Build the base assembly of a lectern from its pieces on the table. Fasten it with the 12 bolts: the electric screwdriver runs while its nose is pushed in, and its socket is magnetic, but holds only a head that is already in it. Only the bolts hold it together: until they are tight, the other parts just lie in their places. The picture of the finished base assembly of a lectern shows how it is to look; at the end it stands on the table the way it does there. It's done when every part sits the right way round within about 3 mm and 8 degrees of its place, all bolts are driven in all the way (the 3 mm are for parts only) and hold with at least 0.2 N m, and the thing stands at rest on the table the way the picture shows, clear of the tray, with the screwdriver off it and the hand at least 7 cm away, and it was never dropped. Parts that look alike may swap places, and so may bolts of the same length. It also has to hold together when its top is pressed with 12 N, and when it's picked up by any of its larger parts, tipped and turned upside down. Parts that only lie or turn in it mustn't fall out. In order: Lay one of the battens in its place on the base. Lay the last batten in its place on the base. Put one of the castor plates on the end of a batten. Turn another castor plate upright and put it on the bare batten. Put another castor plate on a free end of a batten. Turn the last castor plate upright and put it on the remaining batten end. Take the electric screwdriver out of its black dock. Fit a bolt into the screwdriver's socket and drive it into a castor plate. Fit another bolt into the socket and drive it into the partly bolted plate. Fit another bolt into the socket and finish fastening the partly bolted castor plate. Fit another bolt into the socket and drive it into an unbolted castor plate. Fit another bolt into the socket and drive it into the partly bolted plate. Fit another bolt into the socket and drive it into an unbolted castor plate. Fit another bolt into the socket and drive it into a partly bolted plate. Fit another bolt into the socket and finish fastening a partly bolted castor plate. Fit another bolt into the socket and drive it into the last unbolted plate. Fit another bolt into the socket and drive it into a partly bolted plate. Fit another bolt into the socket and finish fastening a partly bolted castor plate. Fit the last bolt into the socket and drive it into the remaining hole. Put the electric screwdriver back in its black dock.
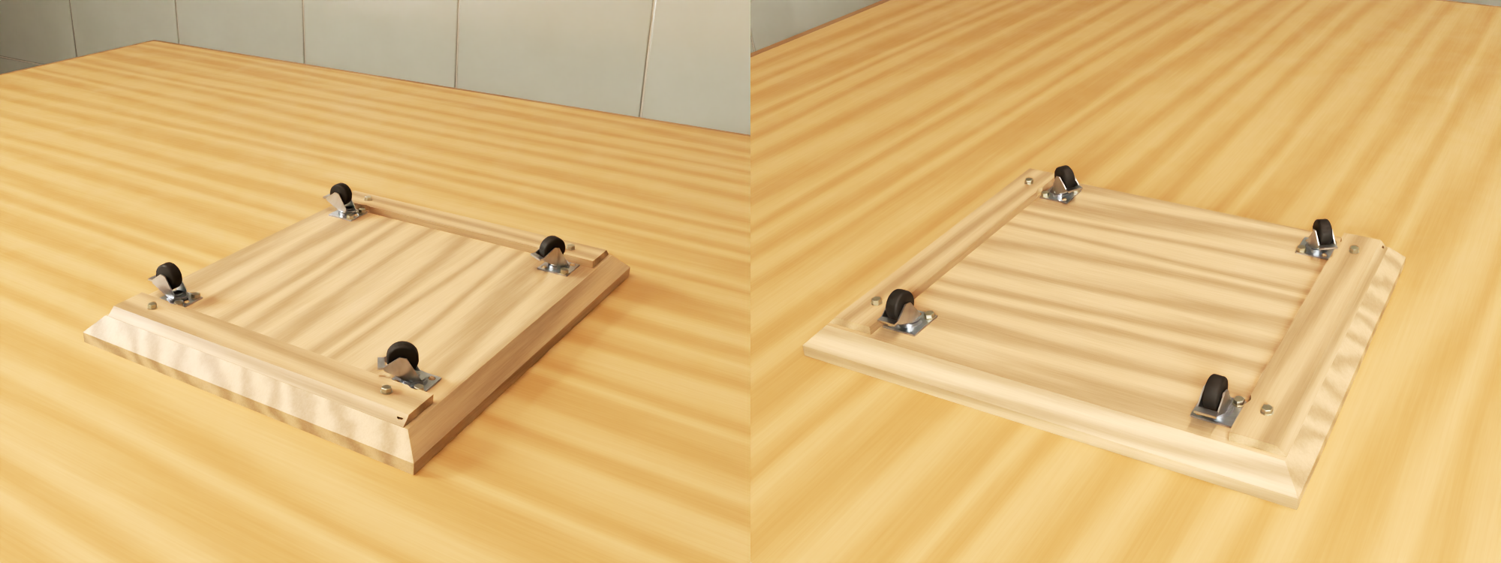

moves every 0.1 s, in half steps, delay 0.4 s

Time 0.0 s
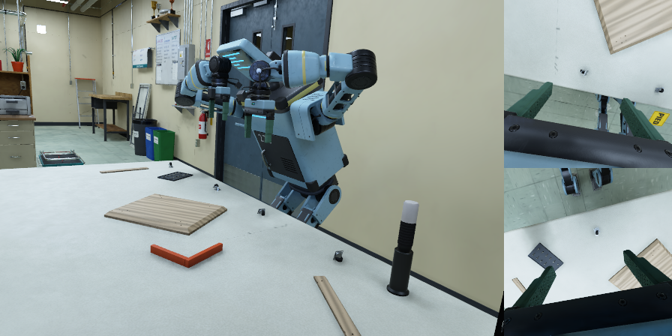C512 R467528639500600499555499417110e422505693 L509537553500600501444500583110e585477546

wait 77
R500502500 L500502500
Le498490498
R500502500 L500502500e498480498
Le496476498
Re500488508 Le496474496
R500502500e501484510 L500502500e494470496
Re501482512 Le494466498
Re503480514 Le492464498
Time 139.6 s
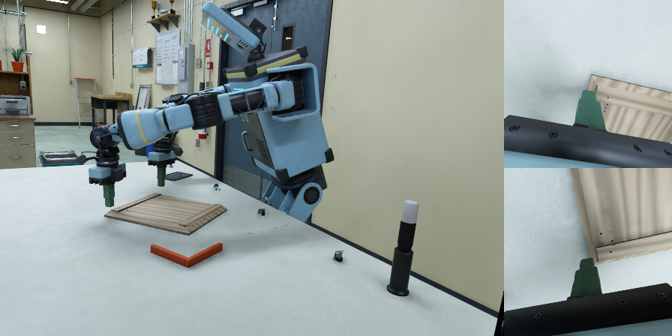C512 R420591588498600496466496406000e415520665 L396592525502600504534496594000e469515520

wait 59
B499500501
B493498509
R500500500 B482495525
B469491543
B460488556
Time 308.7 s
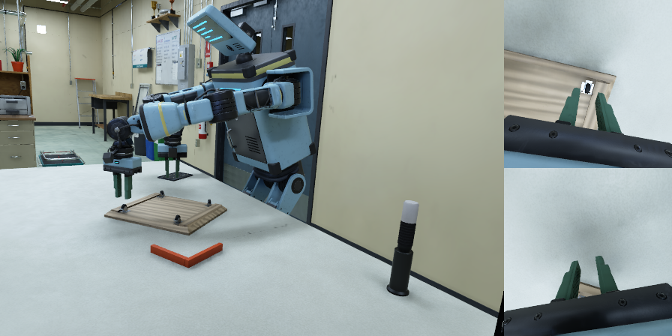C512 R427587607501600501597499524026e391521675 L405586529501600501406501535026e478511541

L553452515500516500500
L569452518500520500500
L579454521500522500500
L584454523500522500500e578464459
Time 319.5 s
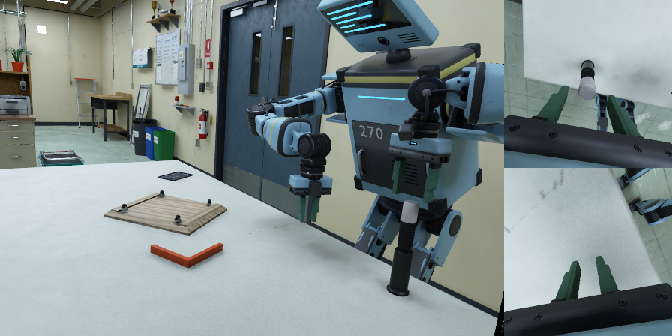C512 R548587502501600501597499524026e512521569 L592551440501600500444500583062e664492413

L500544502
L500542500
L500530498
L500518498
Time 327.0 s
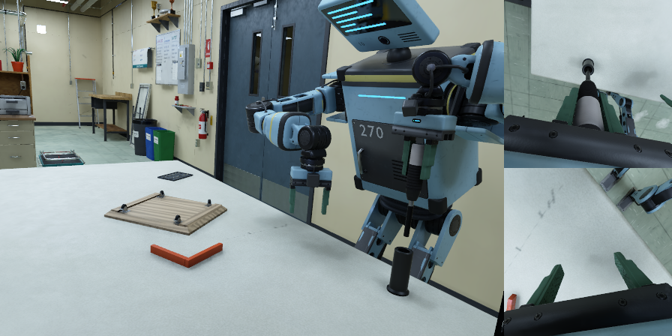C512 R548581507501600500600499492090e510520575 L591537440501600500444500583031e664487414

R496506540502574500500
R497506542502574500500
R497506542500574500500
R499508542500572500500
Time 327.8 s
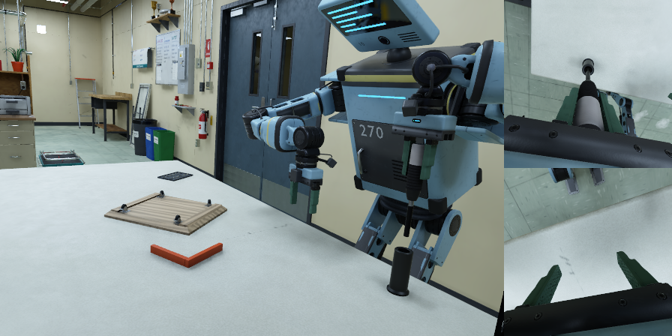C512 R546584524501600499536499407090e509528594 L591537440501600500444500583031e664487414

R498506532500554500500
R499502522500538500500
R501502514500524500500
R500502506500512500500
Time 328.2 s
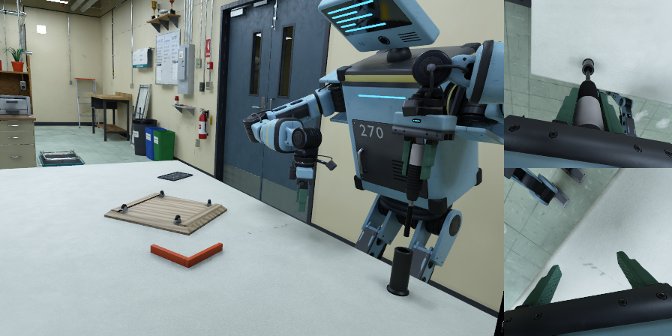C512 R546586533500600500482500402090e510532603 L591537440501600500444500583031e664487414

hold
hold
hold
hold
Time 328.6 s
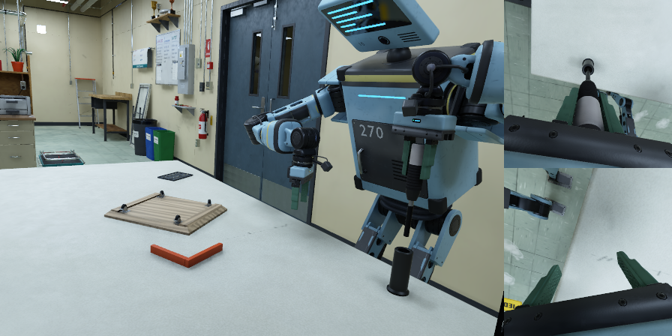C512 R546587538500600500457500410090e511533607 L592537440501600500444500583031e664487414

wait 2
B500498500
B501496500
B501494500
B501493500
B502491500
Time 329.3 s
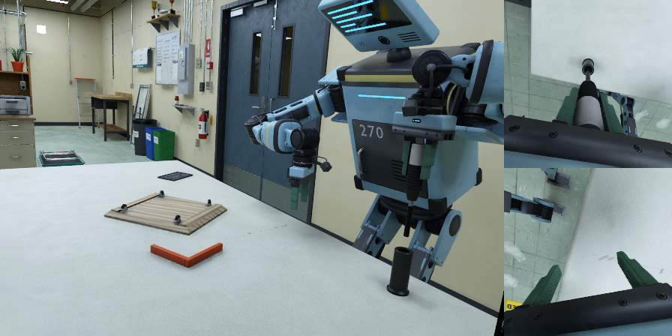C512 R546587538500600500457500410090e511533607 L591537440501600500444500583031e664487414

B502489500
B502487500
B502486500
B503484500
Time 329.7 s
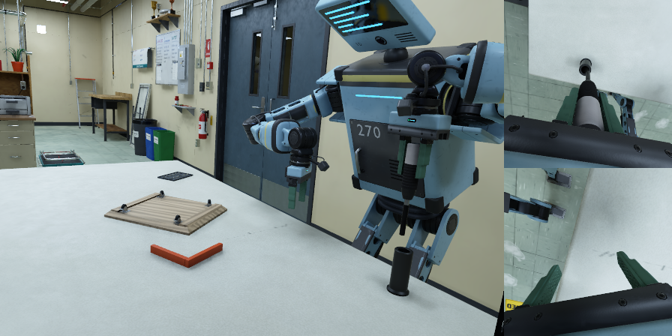C512 R543587540500600500457500410090e508533609 L589537442501600500444500583031e661487416

B503482500
B504480500
B504479500
B504477500
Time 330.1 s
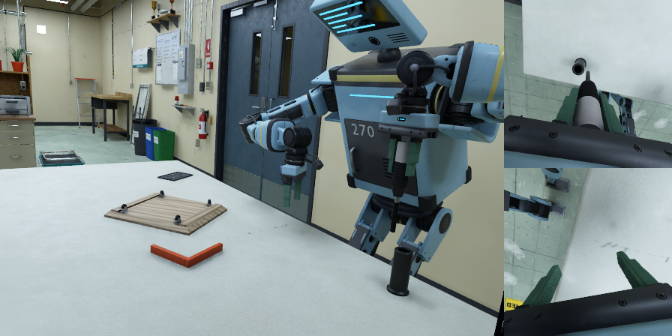C512 R539587545500600500457500410090e504533614 L585537447501600500444500583031e657487421

B504476500
B504474500
B505473500
B505471501
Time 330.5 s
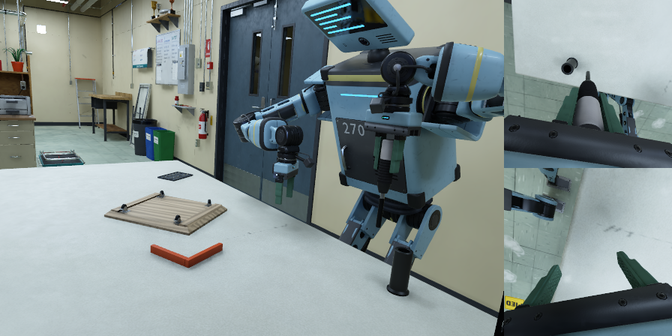C512 R532587551500600500457500410090e498533621 L578537454501600500444500583031e651487427

B505470501
B505469500
B506468500
B506467500
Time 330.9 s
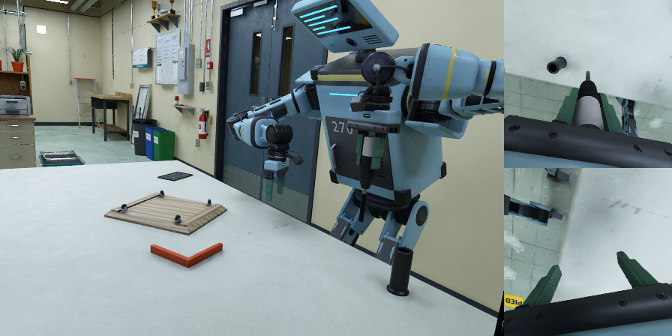C512 R524587560500600500457500410090e489533629 L570537463501600500444500583031e642487436

B506466500
B506464500
B506463500
B507463500
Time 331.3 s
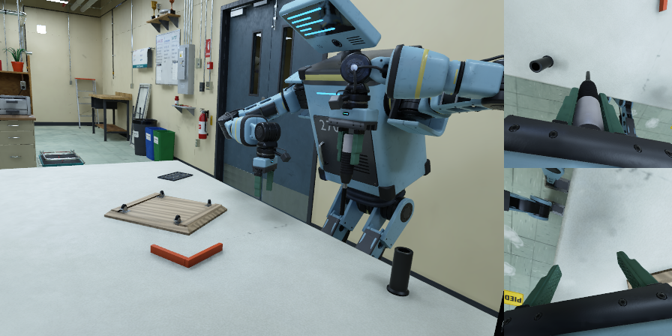C512 R514587570500600500457500410090e479533639 L560537473501600500444500583031e633487447

B507462500
B507462500
B507461500
B507461500
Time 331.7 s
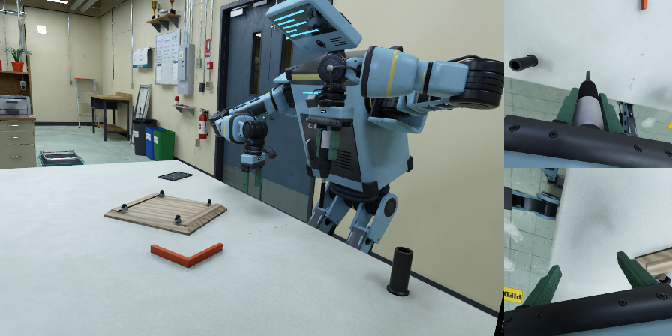C512 R503587582500600500457500410090e468533651 L549537485501600500444500583031e622487458

B507460500
B507460500
B507459501
B507459501
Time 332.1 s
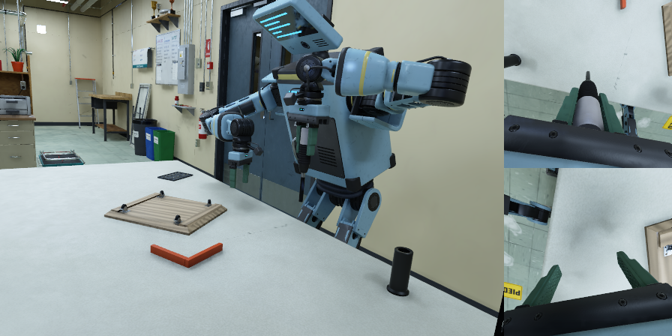C512 R491587595500600500457500410090e456533664 L537537497501600500444500583031e610487471

B507459500
B507460500
B507460500
B507460500
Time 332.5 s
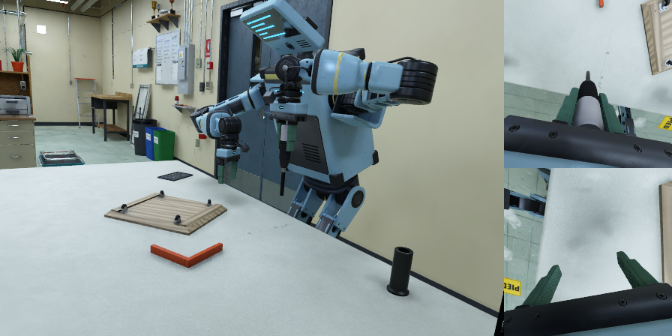C512 R479587608500600500457500410090e444533677 L525537510501600500444500583031e597487484

B507460500
B507460500
B507461500
B506461500
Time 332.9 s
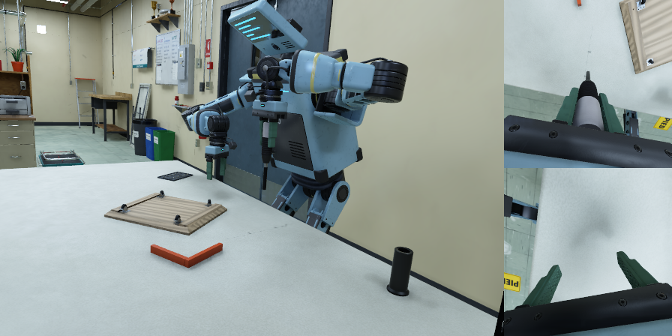C512 R466587621500600500457500410090e431533690 L513537523501600500444500583031e585487497

B506462500
B507463500
B507464501
B506464501
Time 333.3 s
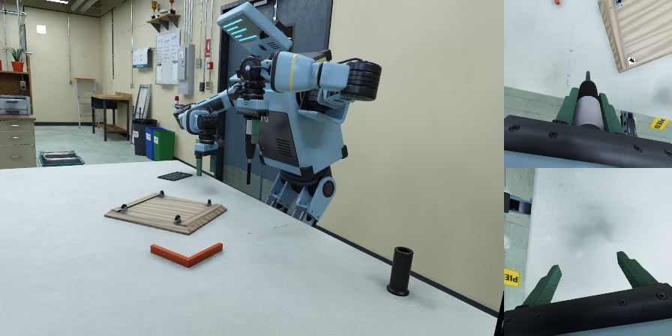C512 R454587633500600500457500410090e419533702 L500537536501600500444500583031e573487510

B506465500
B506466500
B506467500
B505469500
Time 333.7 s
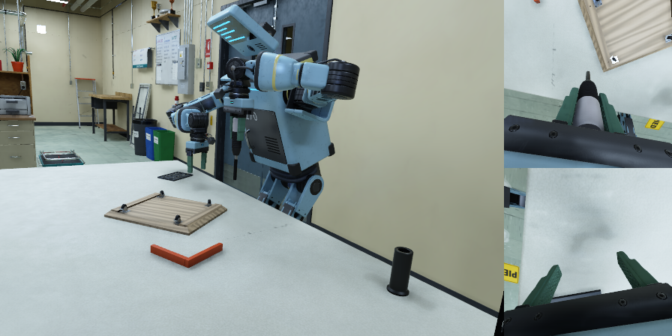C512 R443587645500600500457500410090e408533714 L489537547501600500444500583031e562487521

B505470500
B505471500
B505472500
B505474500
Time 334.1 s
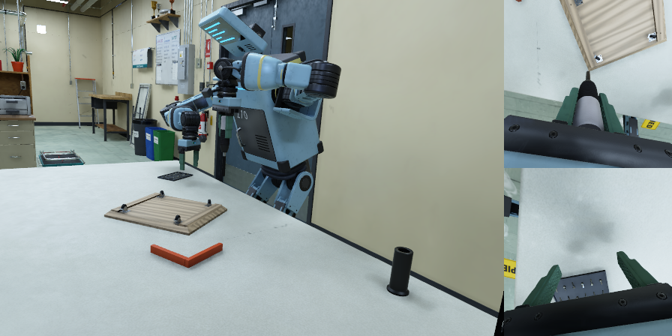C512 R433587656500600500457500410090e398533725 L479537558501600500444500583031e552487532

B504475500
B504477500
B504478500
B504480500
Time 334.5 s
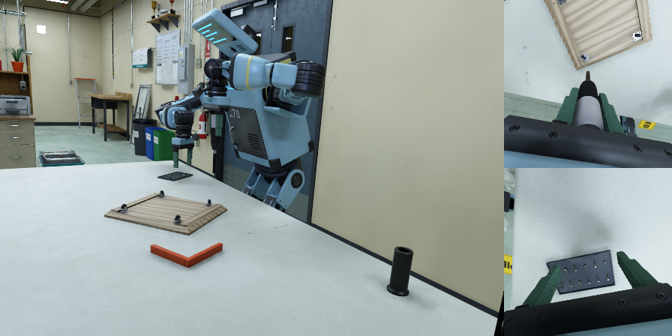C512 R424587665500600500457500410090e389533733 L470537567501600500444500583031e543487541

B503482500
B503484500
B502485500
B502486500
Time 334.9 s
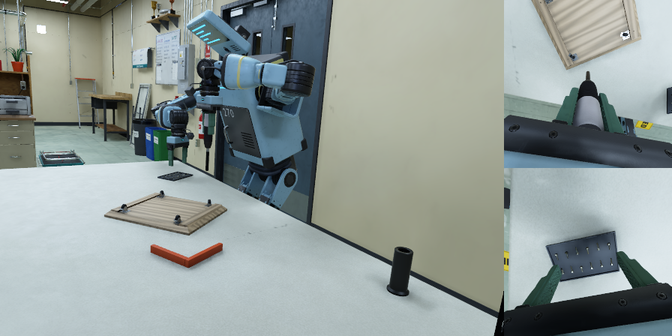C512 R417587672500600500457500410090e382533741 L464537574501600500444500583031e536487548

B502488500
B502490500
B501493500
B501494500
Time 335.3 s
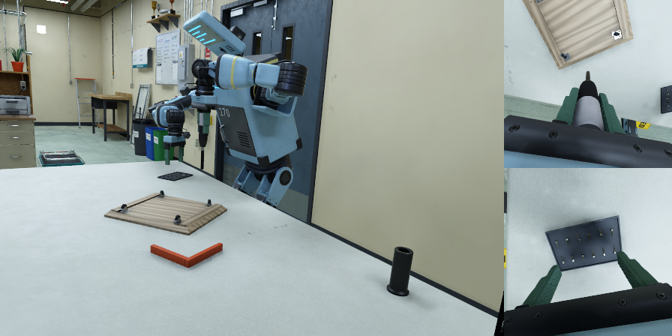C512 R413587677500600500457500410090e378533746 L459537579501600500444500583031e531487553

B501496500
hold
hold
hold
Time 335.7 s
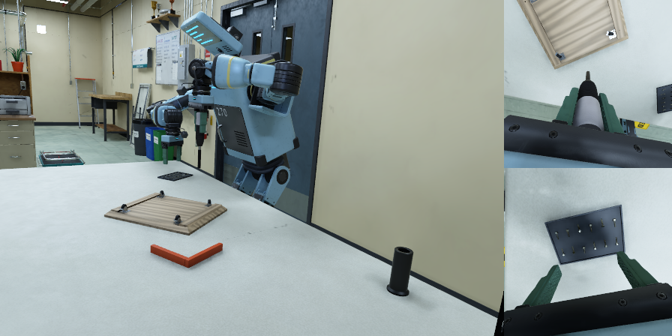C512 R410587679500600500457500410090e375533748 L457537582501600500444500583031e529487556

hold
hold
hold
hold
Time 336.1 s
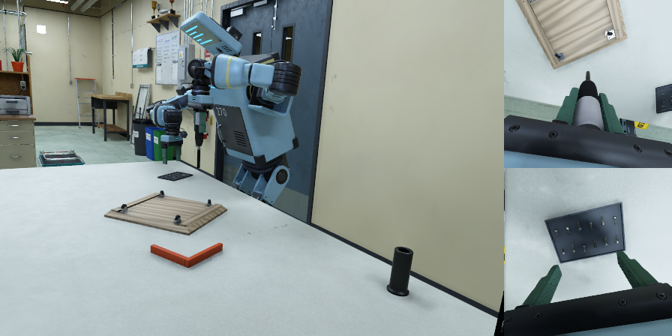C512 R410587679500600500457500410090e375533748 L456537582501600500444500583031e529487556

hold
hold
hold
hold
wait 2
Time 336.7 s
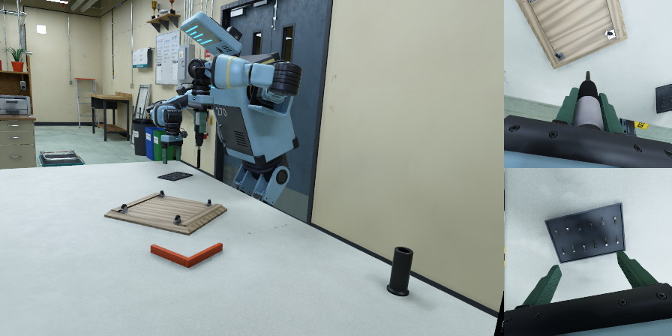C512 R410587680500600500457500410090e375533748 L456537582501600500444500583031e529487556

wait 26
R500502500500500500460
R498508502500500500460
R498516506500502500460
R496526508500502500460
R496532508500502500460
R498530506500502500467
R500524504
R502518502
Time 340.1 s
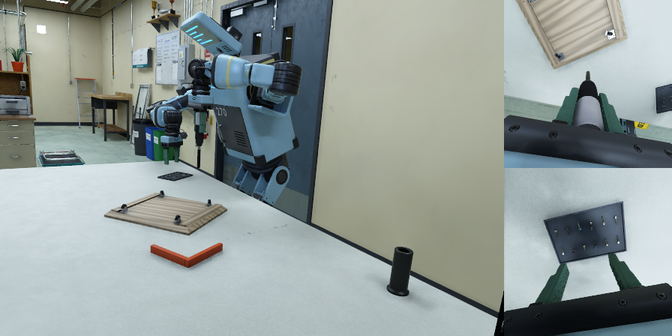C512 R410589680500600500457500410050e375534750 L456537582501600500444500583031e529487556

R500512502
hold
hold
hold
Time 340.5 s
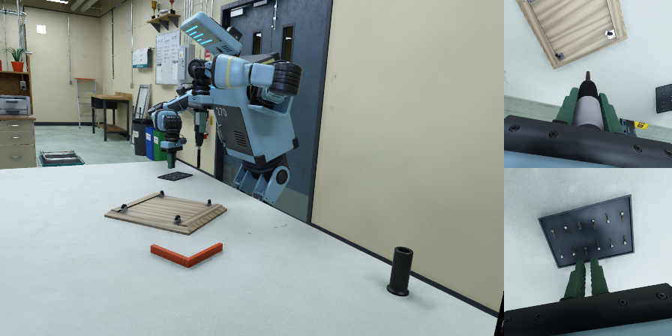C512 R409595681500600500456500410010e377537751 L456537582501600500444500583031e529487556

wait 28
R502502500
R502506500500502500500
R504510500
R504516500500502500500
R504520500
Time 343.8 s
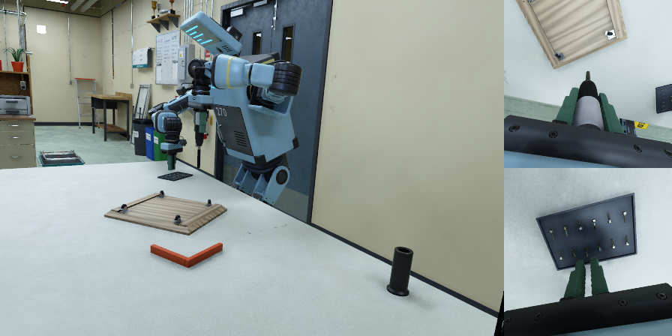C512 R409596682500600500456500410010e377537752 L456537582501600500444500583031e529487556

R502520500498502500500
R502520498
R500514500
R500508500
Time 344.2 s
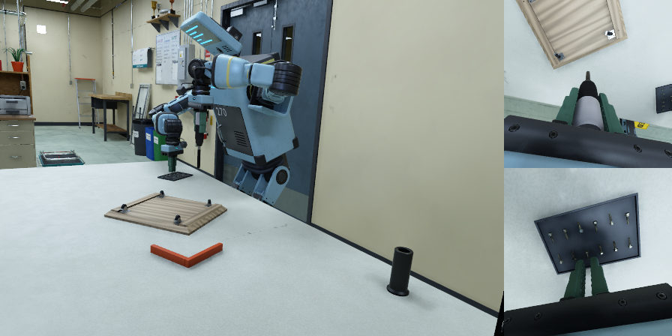C512 R410600682500600500454500411010e378539751 L456537582501600500444500583031e529487556

hold
R500506500500500500490
hold
hold
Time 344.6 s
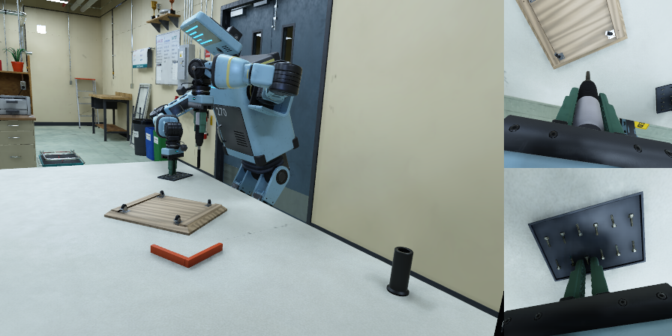C512 R410602681500600499454499411010e378540752 L456537582501600500444500583031e529487556

R498506498500500500500
hold
hold
hold
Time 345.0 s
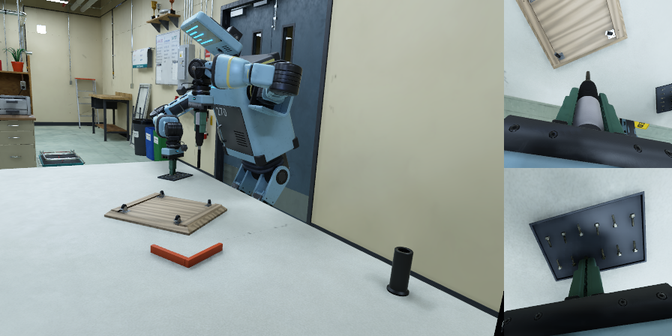C512 R411602682500600499454499411002e378540752 L456537582501600500444500583031e529487556

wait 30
R498504500
R498498500 L494500504
R498492498 L487500511
R499480486496502494500 L475498518
R502474472491504487500 L467498526
R505472452486506475500 L458500535
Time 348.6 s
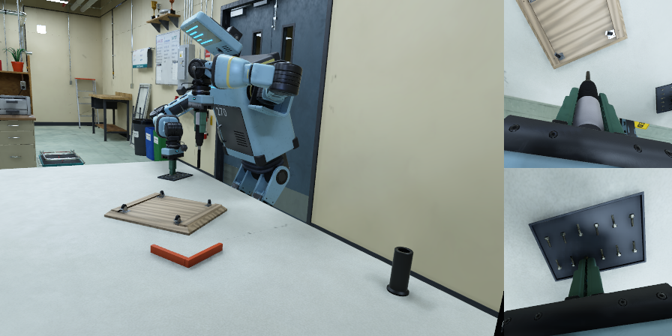C512 R410602681500600499454500411002e378540752 L456537582501600500444500583031e528487556

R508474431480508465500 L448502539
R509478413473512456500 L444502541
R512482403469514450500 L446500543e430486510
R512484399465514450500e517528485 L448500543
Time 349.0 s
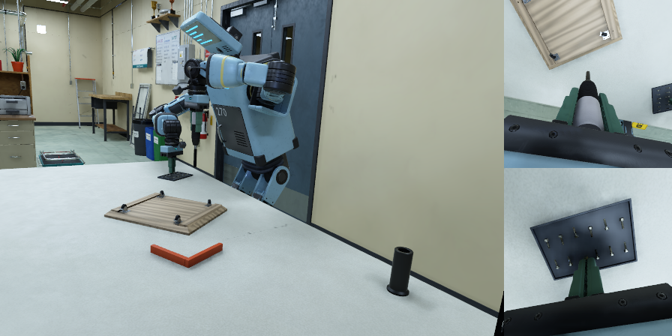C512 R411598677507600495452499412002e378538751 L450537587501600500444500583031e519486556

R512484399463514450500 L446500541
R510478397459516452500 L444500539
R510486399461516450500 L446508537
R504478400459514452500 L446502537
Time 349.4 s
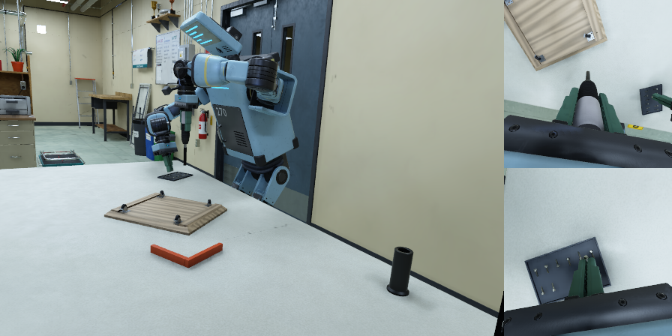C512 R413594658538589475444500417002e380543748 L439538596501600500444501583031e503483558

R504476402459514454500 L448500539
R503478412462514460500 L452502537
R501482424466512466500 L458502533500502500500
R503488444474510475500 L467506524
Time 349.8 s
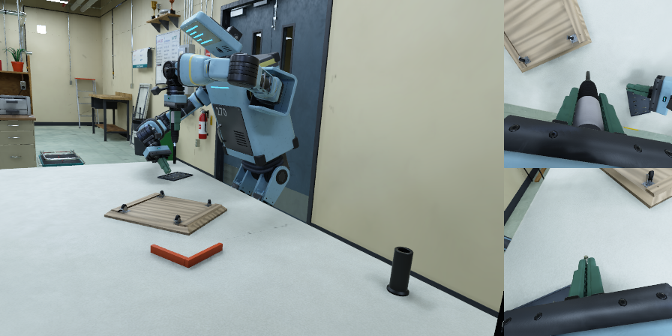C512 R415589636562558448436500423002e388553740 L426538604501600500444501583031e489482562

R504492464483506485500 L479508517
R501496482492504492500 L488508509
L496506502
R502500500
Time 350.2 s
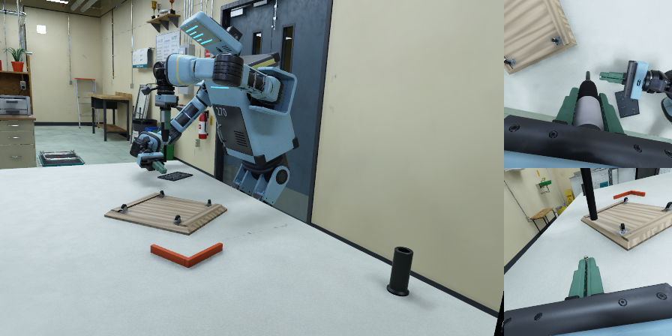C512 R415585618569523431429500430002e399562729 L416539612501600500445501583031e478483567

hold
L500498500
hold
hold
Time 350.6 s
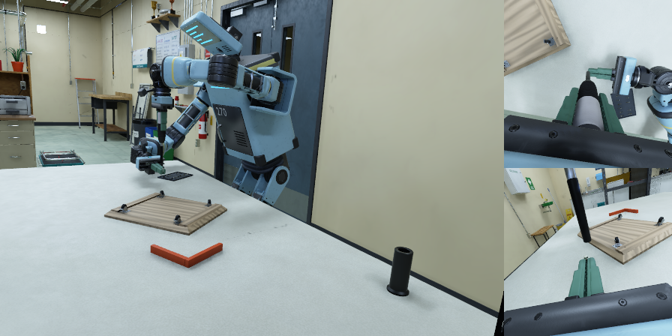C512 R416584614568516428427500431002e401563727 L414541613501600500445501583031e477484568

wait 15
L502502504
L506508508
L509512510
L506516508
L502516504
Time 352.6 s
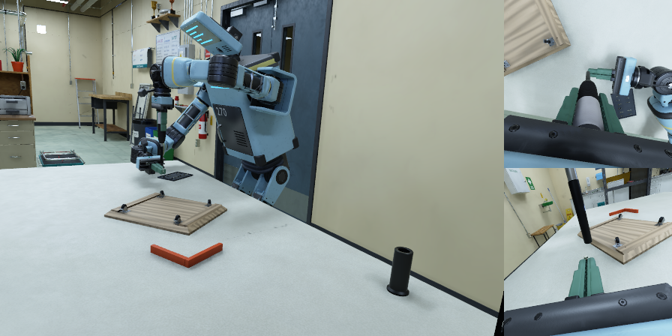C512 R416584614568516428427500431002e401563727 L414541613501600500445501583031e476484568

L500514502
L500510500
L498508498
L498504496
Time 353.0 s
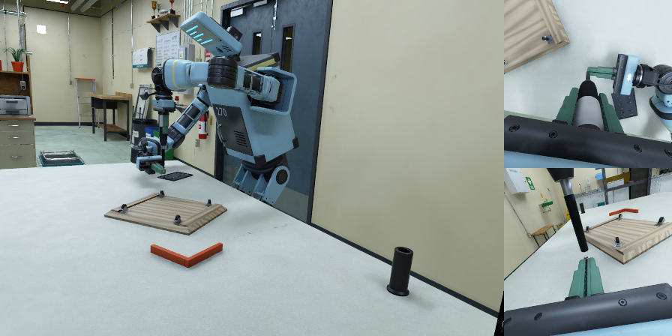C512 R416584614568516428427500431002e401563727 L416545615501600500445501583031e476486568

R500498500 L504502498
L506502502
L504502506
L498502504
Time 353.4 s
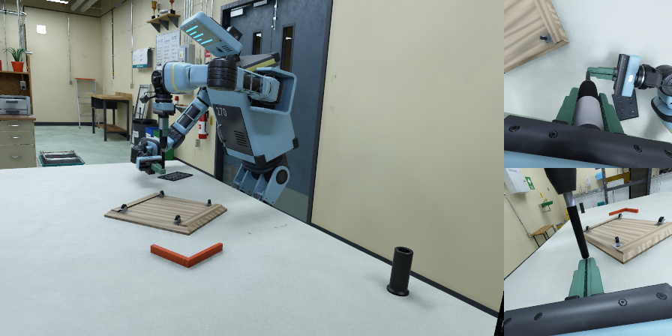C512 R416584614568516428427500431002e401563727 L415547615501600501445500583031e476487568

L494502500
L496502498
L502504498
L504504498
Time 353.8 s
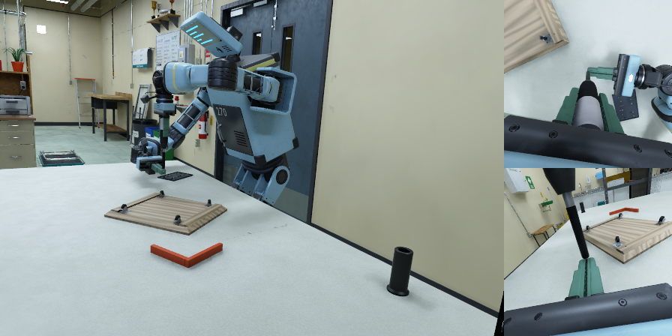C512 R416584614568517428427500431002e401563727 L416547615501600499445501583031e476487568

L504504500
L502508502
L500514502e498500502
R500496500496500496500 L500516502
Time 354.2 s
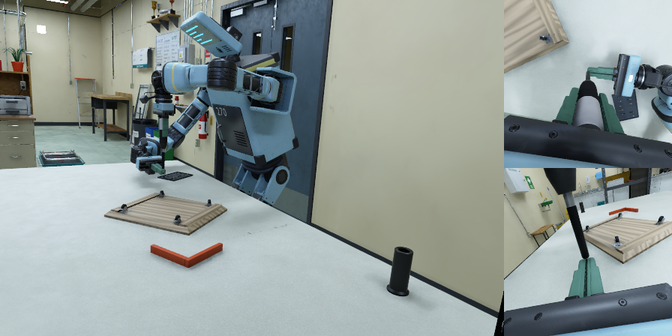C512 R416584614568517428427500431002e401563727 L416547615501600500445500583031e476487568

R500494498492498492500
R500496498487498489500
R502492498485500487500 L502508500
R502494500489502489500 L502506502
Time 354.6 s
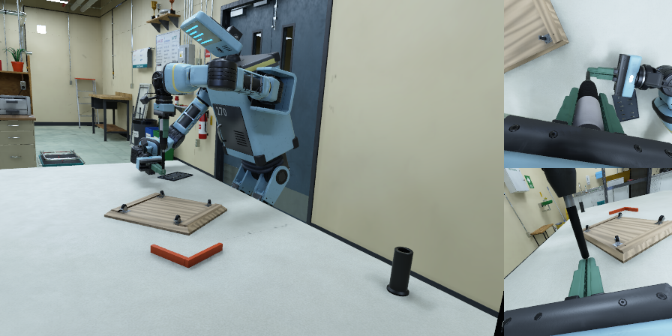C512 R416584614568516428427500431001e401562727 L415548615501600500445501583031e476487568

L500502502
L500500500
L500502500
hold
